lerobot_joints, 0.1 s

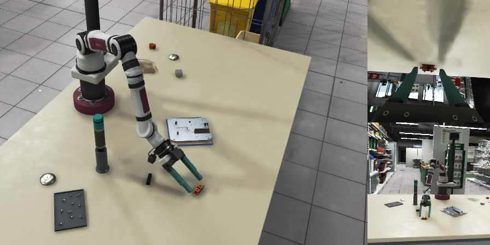R joints 33 61 94 -25 -39 27, 549 -265 785, 80 -15 -58, 18 98 0, 57. Camera 786 -1160 1820, -24 73 -64, 93 36 7
{"j1.pos": 32.9, "j2.pos": 61.3, "j3.pos": 94.2, "j4.pos": -25.3, "j5.pos": -38.6, "j6.pos": 26.9, "grip.pos": 71}

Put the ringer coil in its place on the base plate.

{"j1.pos": 32.9, "j2.pos": 61.6, "j3.pos": 93.8, "j4.pos": -25.4, "j5.pos": -38.4, "j6.pos": 27.1, "grip.pos": 71}
